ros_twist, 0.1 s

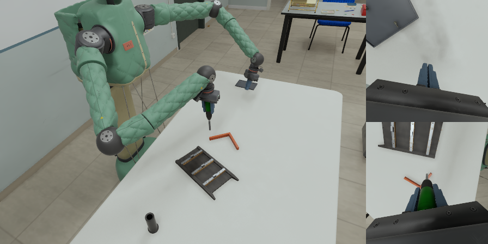R 690 -143 263, 2 7 -100, -100 0 -2, 31. L 740 429 66, -16 -27 -95, 73 -68 7, 2. Camera 1071 -1028 1011, -40 65 -65, 88 46 -8

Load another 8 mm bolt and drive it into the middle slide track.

right_twist: {linear: {x: 0.032, y: 0.080, z: 0.011}, angular: {x: -0.14, y: 0.06, z: 0.00}}
right_gripper: {position: 0.000}
left_twist: {linear: {x: -0.012, y: -0.239, z: -0.007}, angular: {x: -0.39, y: 0.30, z: 0.06}}
left_gripper: {position: 0.000}
